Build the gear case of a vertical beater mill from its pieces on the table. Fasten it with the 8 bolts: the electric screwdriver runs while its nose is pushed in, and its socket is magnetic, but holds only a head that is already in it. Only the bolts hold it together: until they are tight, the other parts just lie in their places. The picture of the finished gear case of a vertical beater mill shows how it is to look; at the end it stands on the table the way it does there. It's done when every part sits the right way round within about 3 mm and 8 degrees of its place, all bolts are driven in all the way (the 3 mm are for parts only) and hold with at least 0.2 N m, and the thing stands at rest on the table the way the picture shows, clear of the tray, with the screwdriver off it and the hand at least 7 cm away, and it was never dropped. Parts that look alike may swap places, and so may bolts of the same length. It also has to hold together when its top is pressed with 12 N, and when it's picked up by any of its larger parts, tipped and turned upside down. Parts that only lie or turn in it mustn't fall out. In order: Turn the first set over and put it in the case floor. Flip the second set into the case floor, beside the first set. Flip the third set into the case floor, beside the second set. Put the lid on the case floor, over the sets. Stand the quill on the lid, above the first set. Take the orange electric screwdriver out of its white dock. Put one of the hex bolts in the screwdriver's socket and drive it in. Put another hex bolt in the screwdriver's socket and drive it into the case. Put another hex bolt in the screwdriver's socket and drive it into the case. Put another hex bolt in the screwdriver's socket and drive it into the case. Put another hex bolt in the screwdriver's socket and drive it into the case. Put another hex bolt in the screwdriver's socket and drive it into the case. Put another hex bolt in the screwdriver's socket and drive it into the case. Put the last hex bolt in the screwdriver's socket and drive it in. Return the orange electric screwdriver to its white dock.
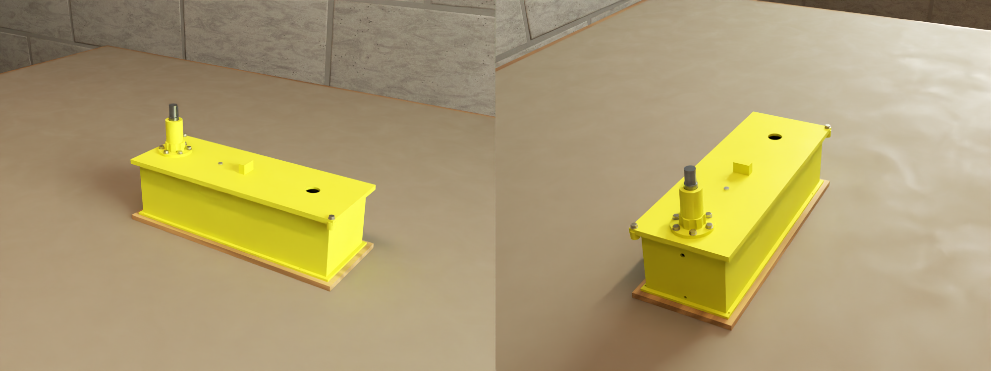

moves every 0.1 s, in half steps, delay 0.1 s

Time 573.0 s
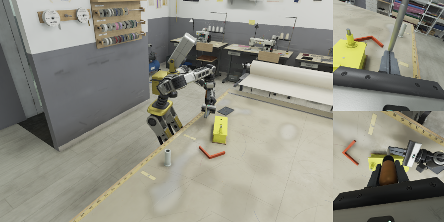C529 R576671615501600501491499600033e521623568 L576712614465521409407500536002e601697736

R499500499500394500500e507518493
R500502500500386500500
R500502500500386500500
R500502500500386500500e510520495
R500500500500386500500
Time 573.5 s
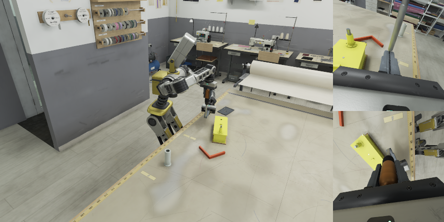C529 R576671615500600501412500547033e523629566 L576712614465522409407500536002e601697736

R501500501500384500500 L499496501497500500500
R501502501501392501500e511516497 L500498500
R503502500501414501500
R500502500500442500500
R499502501500472500500
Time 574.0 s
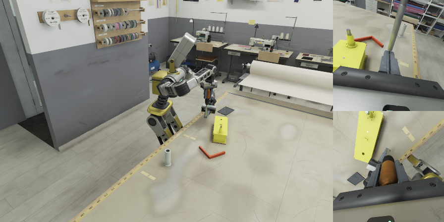C529 R576671614500600501409500458033e526633565 L576712614465521409407501536002e601697737

hold
R500500500500498500500
hold
hold
hold
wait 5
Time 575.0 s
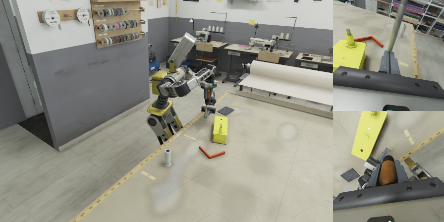C529 R576671614500600500413500451033e526634565 L576712614465521409407501536002e601697736

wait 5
R500498500
R500496500
R501490499
R504488496
R505486491
R505486491
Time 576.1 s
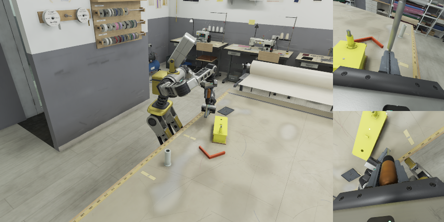C529 R577669613499600500413500452033e526633566 L576711614465520409407501536002e601697737

R504488493
R504492496
hold
hold
hold
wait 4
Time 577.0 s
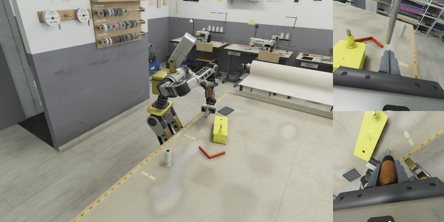C529 R578668612500600500413500451033e526633566 L576712614465521409407501536002e601697737

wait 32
R497502503
R493506507
R492508512
R493508510501504501500
R497508506501512501500
R499506501500532500500
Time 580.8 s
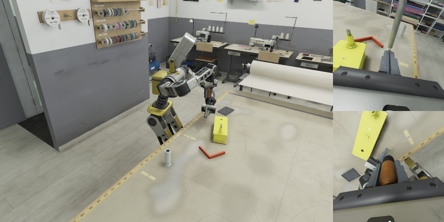C529 R576670614499600501411500453033e526633565 L576712614465520409407501536002e601697737

R500502500500568500500e490486502
R500500500500596500500
R500498500500608500500
R499498501500612500500e489480503
R499498501500614500500 Le504492498
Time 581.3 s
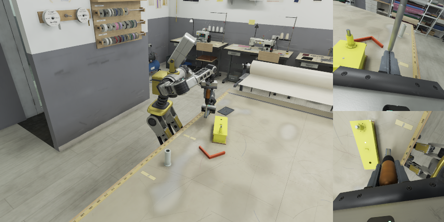C529 R576671614500600501404499527033e524629566 L576712614465521409407501536002e601697737

R499500501500614500500
R499500501500614500500
R499498501500612500500e489476509
R500498503500608500500
R500498503500582500500
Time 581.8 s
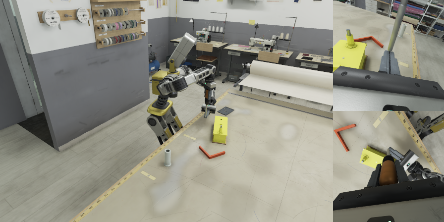C529 R576671615501600501466500594033e522625567 L576712614464521409407501536002e601696736

R501498501500520500500
R500500500501458499500
R500500500501414499500e504514493
R500498500501394499500
R500498500500388500500
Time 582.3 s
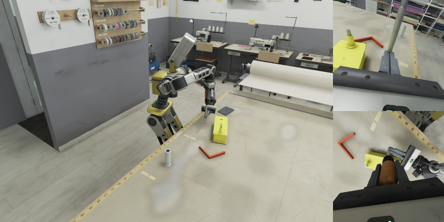C529 R576671615501600500467500594033e522625567 L576712614465520409407501536002e601696737

R500498497501386501500
R501498499501386501500e507518496
R500498500500386500500
R501498501500384500500
R500498500500392500500e510516495
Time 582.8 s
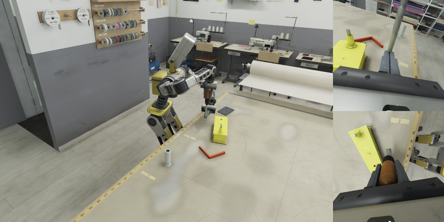C529 R576671614500600501402500518033e524630566 L576712614465520409407501536001e601696736

R500498500500414500500
R500498500500442500500
R500500500501472501500
R500498500500492500500
R499498501500498500500
